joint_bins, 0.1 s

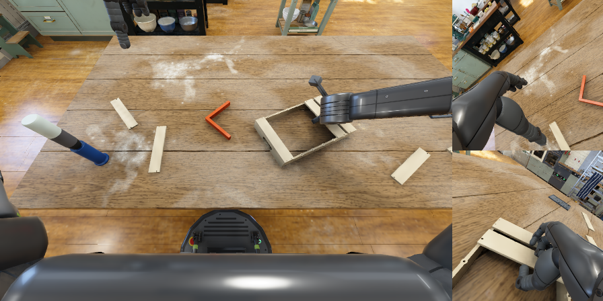R joints -51 133 31 116 45 -75 151, 523 -370 795, 30 -4 -95, 41 -89 17, 26, tips 17 19 107, 16 75 108, 6 44 74, -10 40 66, -21 39 59. L joints 108 38 -52 107 74 -115 58, 481 171 1109, 0 0 -100, -100 0 0, 96, tips 15 12 123, 21 -106 124, 4 -106 125, -13 -107 122, -28 -104 102. Torso joints 185. Base. Head 0 53. Camera 144 0 1247, 46 0 -89, 0 -100 0

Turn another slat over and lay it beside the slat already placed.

129 128 128 128 129 128 127 69 128 128 128 128 128 128 128 128 128 128 128 128 128 128 128 128 128 128 128 128 128 128 255 128 128 128 128 128 128 128 128 128 128 128 128 128 128 128 128 128 128 128 128 128
